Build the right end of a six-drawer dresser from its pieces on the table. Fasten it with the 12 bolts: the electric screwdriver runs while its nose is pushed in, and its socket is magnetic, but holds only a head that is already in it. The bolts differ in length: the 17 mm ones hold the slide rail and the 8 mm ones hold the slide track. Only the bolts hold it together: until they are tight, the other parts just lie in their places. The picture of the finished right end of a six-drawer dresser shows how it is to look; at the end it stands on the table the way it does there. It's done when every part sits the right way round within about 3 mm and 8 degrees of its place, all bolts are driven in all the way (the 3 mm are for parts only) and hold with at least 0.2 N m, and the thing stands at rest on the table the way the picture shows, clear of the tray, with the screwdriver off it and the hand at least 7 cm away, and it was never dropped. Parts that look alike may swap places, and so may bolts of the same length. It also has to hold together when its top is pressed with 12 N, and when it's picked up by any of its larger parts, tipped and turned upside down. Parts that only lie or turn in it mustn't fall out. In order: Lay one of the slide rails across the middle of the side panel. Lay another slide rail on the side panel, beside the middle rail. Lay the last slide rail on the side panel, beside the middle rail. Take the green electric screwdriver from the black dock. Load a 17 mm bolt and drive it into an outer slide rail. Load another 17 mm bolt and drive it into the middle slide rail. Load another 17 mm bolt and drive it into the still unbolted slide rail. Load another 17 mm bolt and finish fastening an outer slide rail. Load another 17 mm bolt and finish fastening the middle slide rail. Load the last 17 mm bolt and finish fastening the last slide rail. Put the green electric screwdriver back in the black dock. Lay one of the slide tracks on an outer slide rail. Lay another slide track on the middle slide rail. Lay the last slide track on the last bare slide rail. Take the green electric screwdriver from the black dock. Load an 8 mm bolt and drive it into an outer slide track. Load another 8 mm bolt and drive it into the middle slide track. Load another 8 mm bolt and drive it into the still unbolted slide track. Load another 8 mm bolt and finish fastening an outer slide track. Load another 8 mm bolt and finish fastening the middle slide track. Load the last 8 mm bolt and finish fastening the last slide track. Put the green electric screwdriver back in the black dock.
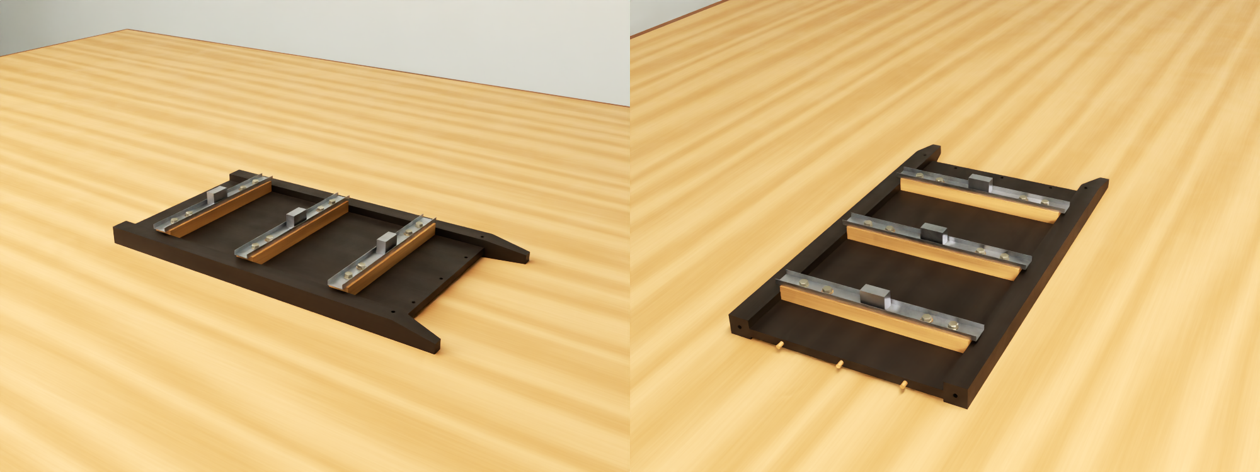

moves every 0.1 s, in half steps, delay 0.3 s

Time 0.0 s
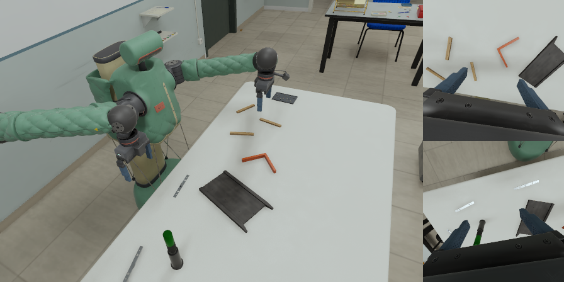C541 R421673417500600500547500588110e297631439 L546676514499600500453500412110e559675627

R498496504 L500498503
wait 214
R500498503
hold
hold
hold
Re509492488
L498498504
Re509486488
hold
R498496501e508484487 Le502490496
hold
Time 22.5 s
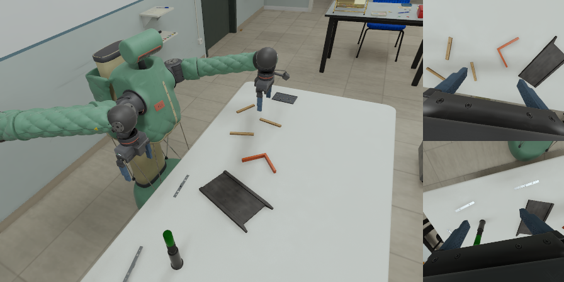C541 R421673417500600500547500588110e297630438 L546676514499600500453500412110e559673628

Re507478485 Le502488499
Re508480484
Re508474484
Re508480484
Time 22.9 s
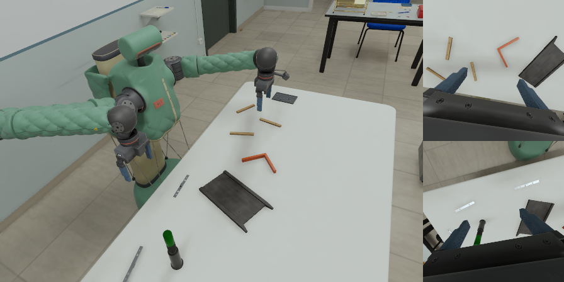C541 R421674417500600500547500588110e296627438 L546676514499600500453500412110e560672628

Re509478486
Re511474484
Re510474483
R498498504e510474483 L500498503
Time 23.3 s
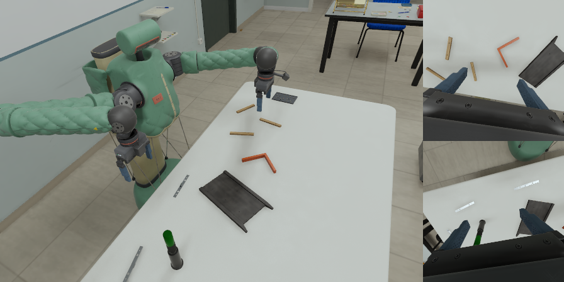C541 R421674417500600500547500588110e296623437 L546676514499600500453500412110e560669630

Re511474484
Re513472483 Le502486499
Re511472482 Le500484500
Re511470482 Le500482500
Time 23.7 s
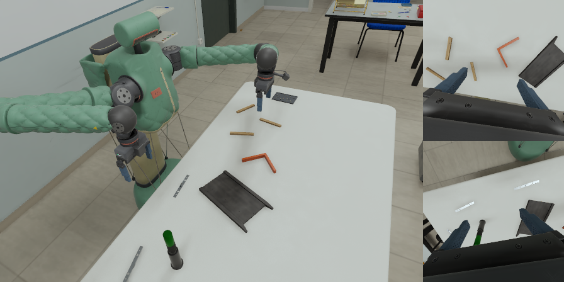C541 R421674417500600500547500588110e295616435 L546676514499600500453500412110e561664631

Re513470480 Le499482498
Re513470480 Le499482498
Re515470479 Le499482498
Re515470479 Le499480498
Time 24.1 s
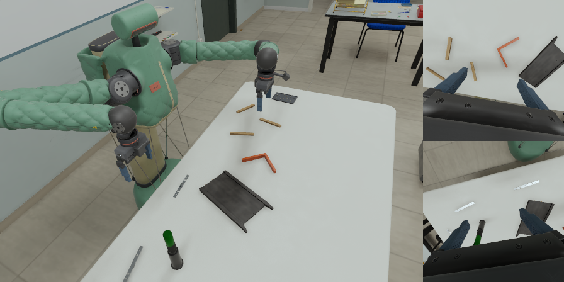C541 R421674417500600500547500588110e296609434 L546676514499600500453500412110e561660633

Re515472479 Le499480498
Re516472478 Le499480498
Re515474477 Le497480500
Re515476477 Le496480498
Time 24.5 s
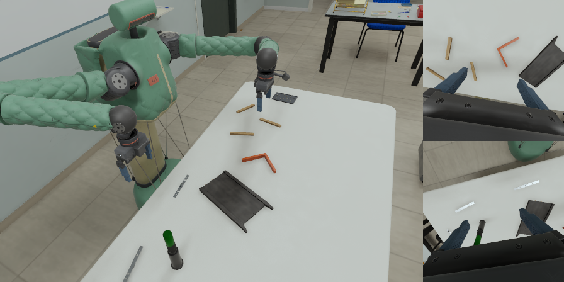C541 R421674417500600500547500588110e296600433 L546676514499600500453500412110e561656634

Re515478477 Le498482497
Re516480478 Le498482497
Re516482478 Le498482497
R500494503e516484478 Le496480495
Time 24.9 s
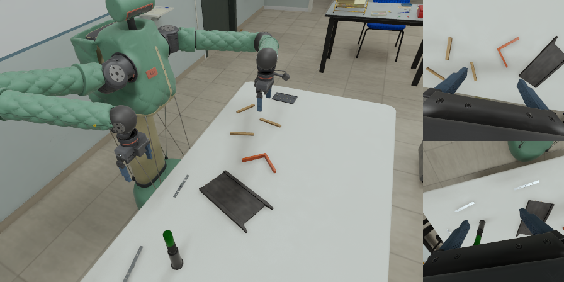C541 R421674417500600500547500588110e297592431 L546676514499600500453500412110e561651636

Re516488478
Re515490479
Re515492479
Re513494480
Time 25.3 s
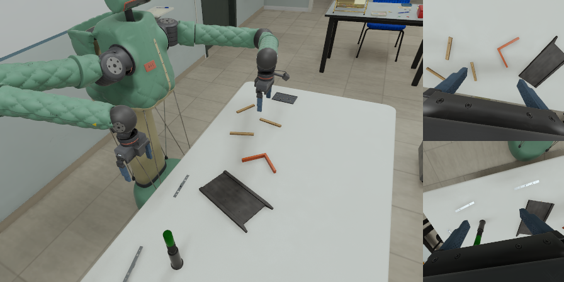C541 R421673417500600500547500588110e299585429 L546677514499600500453500412110e560646637

Re514496482
hold
Re513502483 Le497490492
L500494503
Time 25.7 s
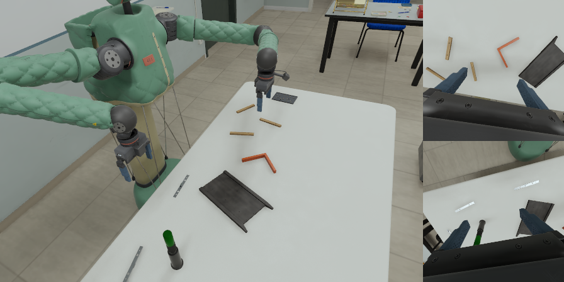C541 R421674417500600500547500588110e300580427 L546677514499600500453500412110e560642638

Re511498482 Le497486492
R498498504
hold
R498496504e509512486 Le497498492
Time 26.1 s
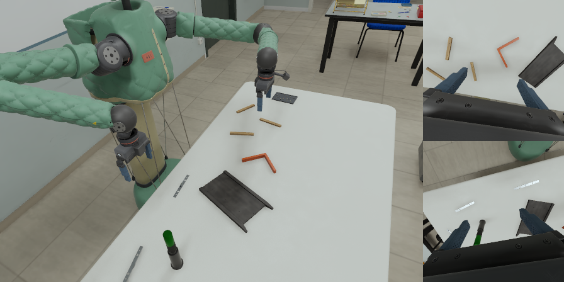C541 R421674417500600500547500588110e301577426 L546676514499600500453500412110e559640638

hold
hold
hold
hold
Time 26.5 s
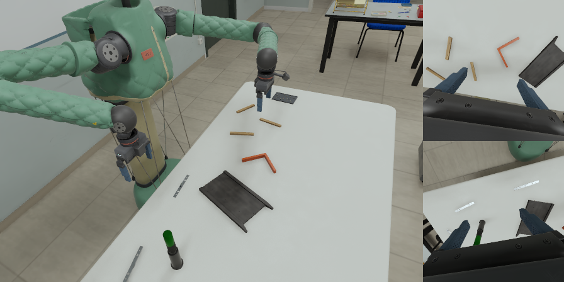C541 R421673417500600500547500588110e302575426 L546676514499600500453500412110e559639638

hold
hold
hold
hold
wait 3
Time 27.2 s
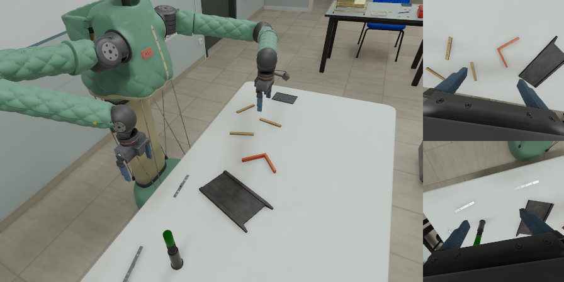C541 R421673417500600500547500588110e302574425 L546676514499600500453500412110e559638639

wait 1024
L498498504500500500460
L493512515500498500460
L487530527500494500460
L479554543500490500460
L473572555500488500460
L469578563500488500462e488542551
L464580566500488500500
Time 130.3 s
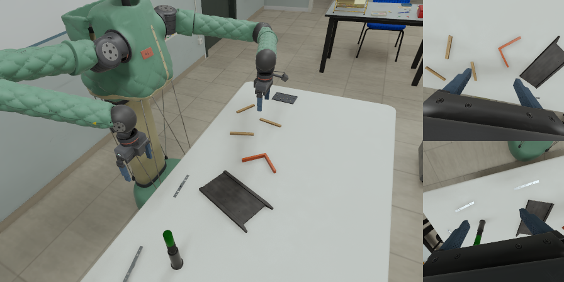C541 R421673417500600500547500588110e302574425 L545679516499600500455500411082e559640641

L466576565499488498500
L470576560500486500500
L471578561500486500500
L468578561498486501500e480538550
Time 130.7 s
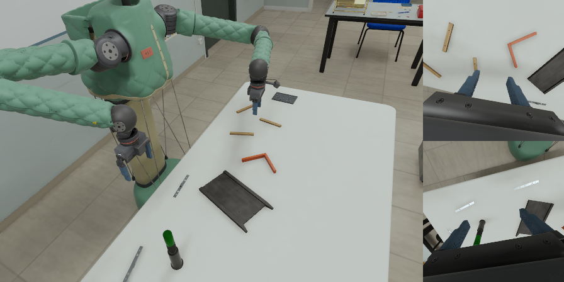C541 R421673417500600500547500588110e302574425 L539695528499600500463500407049e556648653

L469580563500488500500
L470578560500488500500
L468578558500488500500
L469572553500488500500
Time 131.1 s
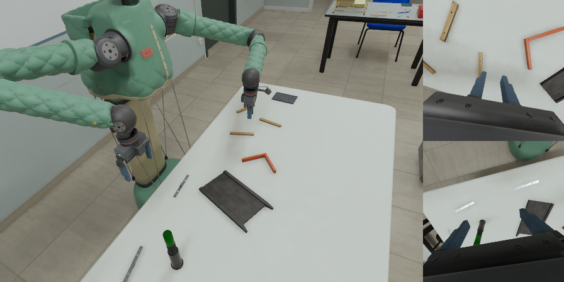C541 R421673417500600500547500588110e302574425 L533712540500600500472500404032e552657665

L477570539500492500500e482528526
L488562524500496500500
L497550512500498500500
L499534506
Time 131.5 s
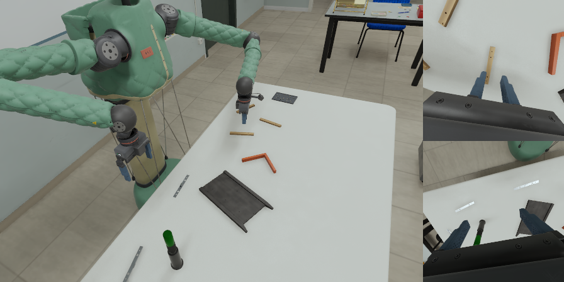C541 R421673417500600500547500588110e302574425 L527728551500600500481500402032e547664676

L500516503
L500504503
hold
hold
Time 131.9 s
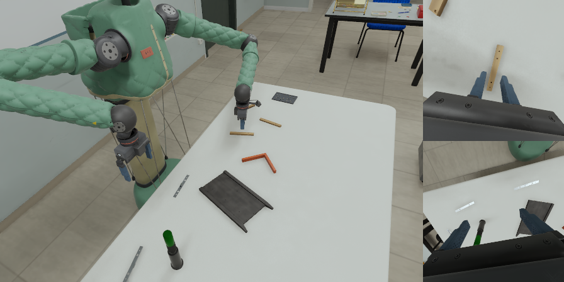C541 R421673417500600500547500588110e302574425 L525740554499600500483500401032e544668678

hold
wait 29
L497502502
L496512501
L493524500
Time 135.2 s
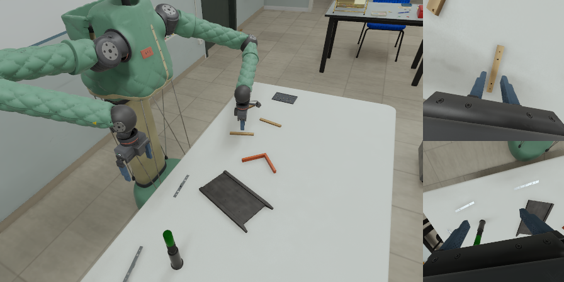C541 R421673417500600500547500588110e302574425 L525740555500600500483500401032e544668678

L493534500
L494536502497498500500
L497532502
L500524503
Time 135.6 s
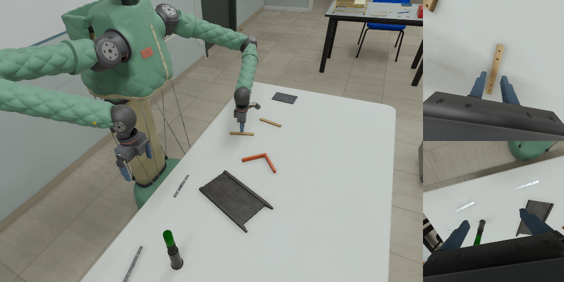C541 R421673417500600500547500588110e302574425 L524744554499600500483500401032e544670678

L498516501
L498510501
hold
L500498503
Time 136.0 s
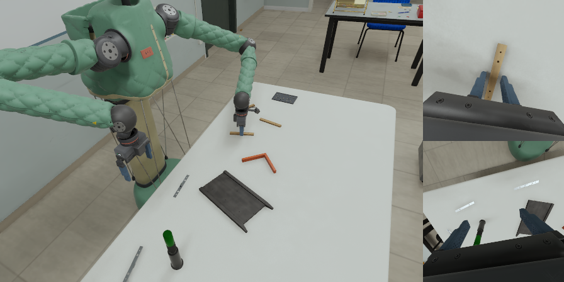C541 R421673417500600500547500588110e302574425 L524751554500600499484499401032e542673678

hold
hold
Le472548503
hold
hold
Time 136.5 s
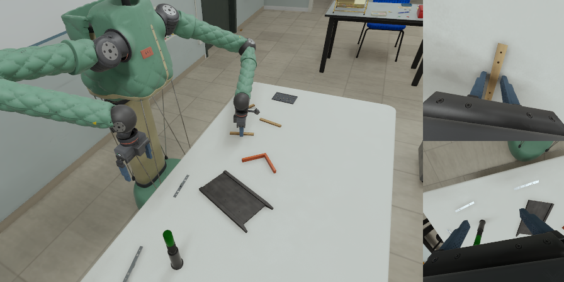C541 R421673417500600500547500588110e302574425 L524752554500600499484499401032e542674678

hold
hold
hold
hold
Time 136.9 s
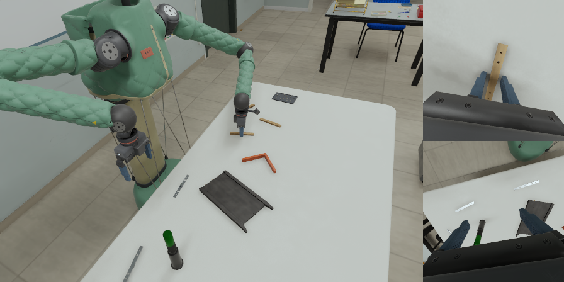C541 R421673417500600500547500588110e302574425 L524751554500600499484499401032e538680679

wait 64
L500498503500500500468
hold
hold
hold
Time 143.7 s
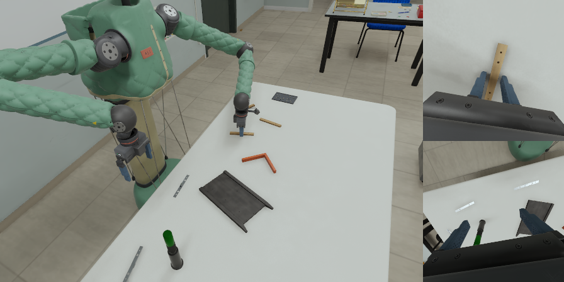C541 R421673417500600500547500588110e302575425 L524752554500600499484499401032e538680679

L500496503
L500486503
L500470503
L498450504
L497438502
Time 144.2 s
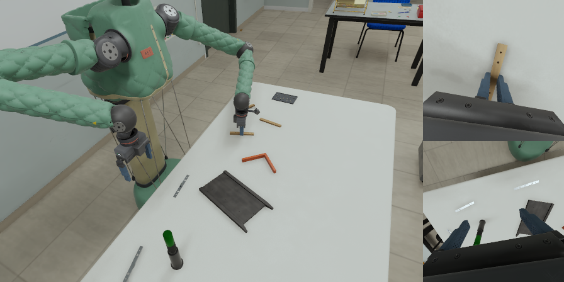C541 R421673417500600500547500588110e302575425 L524751554500600499484499401015e538680679

L496434495493500498500
L496434481484500492500
L495432456466500481500e502492506
L489428431449500471500
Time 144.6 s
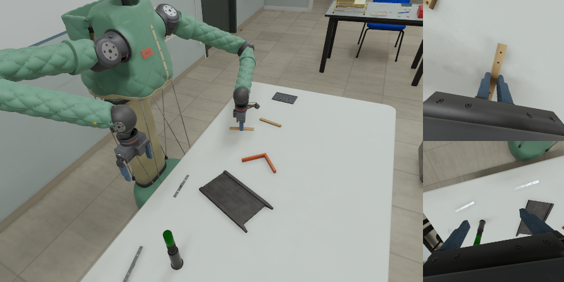C541 R421673417500600500547500588110e302574425 L524741554500600499484499401015e539677680

L487426415438500466500
L489424408431502464500
L489422408428502463500e469546505
L491416410427500462500
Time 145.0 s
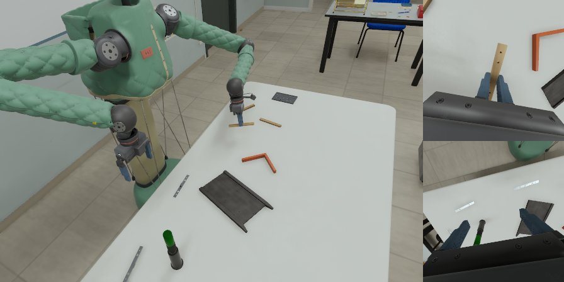C541 R421673417500600500547500588110e302574425 L522727543515595472482475405015e540675682

L488408410426500460500
L486406414429500461500e445586476
L485406416429500461500
L486410424430500462500e419606461
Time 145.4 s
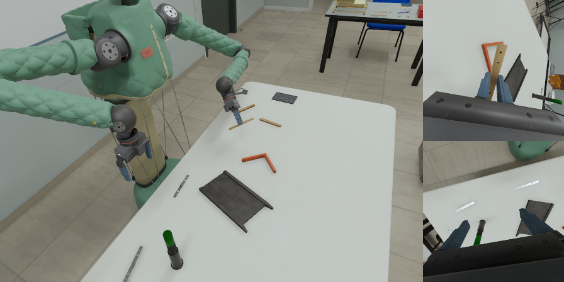C541 R421673417500600500547500588110e302575425 L521711524536564432470439426015e534684683

L485426439439500468500
L489448458455500476500
L493472480474500485500e455548476
hold
